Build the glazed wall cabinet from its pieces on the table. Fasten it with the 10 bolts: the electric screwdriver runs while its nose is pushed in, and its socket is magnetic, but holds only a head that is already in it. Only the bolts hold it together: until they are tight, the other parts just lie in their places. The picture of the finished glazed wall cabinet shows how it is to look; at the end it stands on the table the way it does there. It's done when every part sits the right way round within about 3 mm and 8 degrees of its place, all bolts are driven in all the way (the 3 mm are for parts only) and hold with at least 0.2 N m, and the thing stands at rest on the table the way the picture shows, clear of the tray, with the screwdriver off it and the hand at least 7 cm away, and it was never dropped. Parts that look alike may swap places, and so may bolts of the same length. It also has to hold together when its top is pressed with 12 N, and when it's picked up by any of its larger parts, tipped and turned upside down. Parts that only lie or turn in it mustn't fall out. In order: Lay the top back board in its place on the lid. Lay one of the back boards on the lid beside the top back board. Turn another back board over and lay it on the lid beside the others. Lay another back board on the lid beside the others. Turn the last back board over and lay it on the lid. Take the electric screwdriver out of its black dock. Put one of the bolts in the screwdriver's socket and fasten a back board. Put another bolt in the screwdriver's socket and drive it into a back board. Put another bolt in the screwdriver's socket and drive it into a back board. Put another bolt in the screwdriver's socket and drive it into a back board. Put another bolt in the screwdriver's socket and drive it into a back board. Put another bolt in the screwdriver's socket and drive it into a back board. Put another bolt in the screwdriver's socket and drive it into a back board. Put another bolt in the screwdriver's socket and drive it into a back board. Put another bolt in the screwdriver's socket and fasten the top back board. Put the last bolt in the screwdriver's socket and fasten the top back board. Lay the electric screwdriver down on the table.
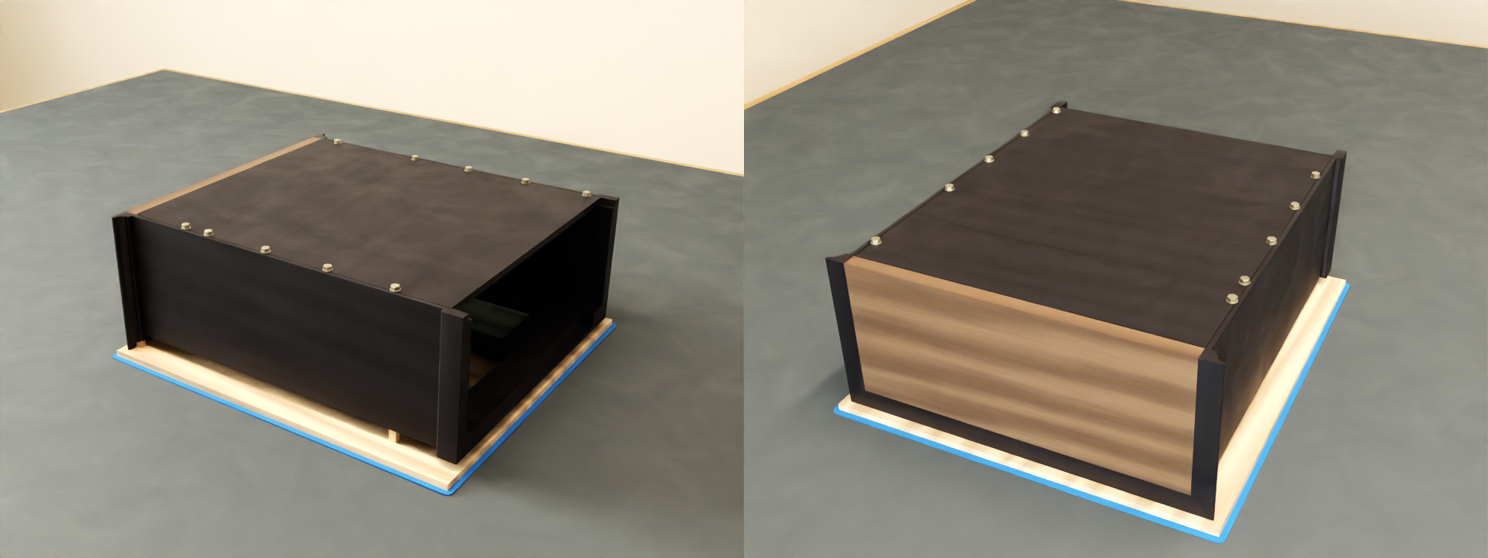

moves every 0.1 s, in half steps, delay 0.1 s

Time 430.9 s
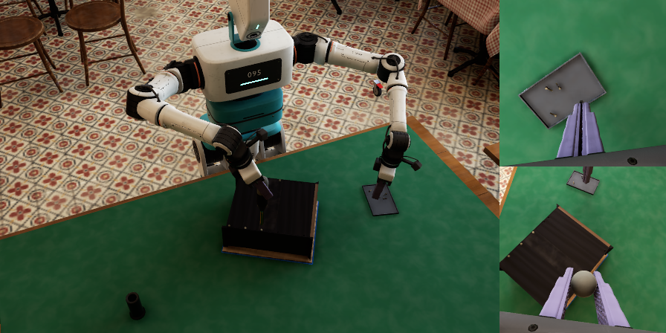C545 R510775497538591515538500407033e422716529 L609836545486599500463495407001e622749618

L458440494481564530500
L454446493478564528500
L450454491475564530500
L446460490471562530500
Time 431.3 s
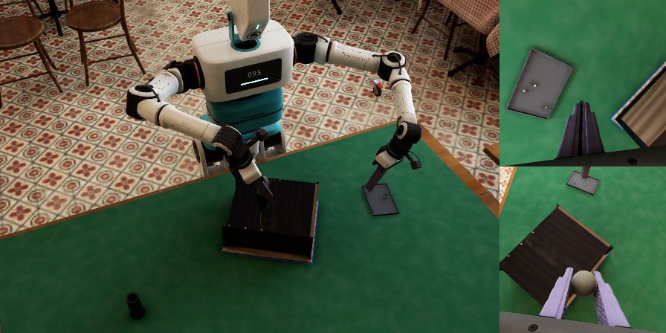C545 R510775497538591515538500407033e422716529 L600823544464593499427471438001e622749619

L441466486467558529500
L437474487463556530500
L433484486460554531500
L429492484456552529500
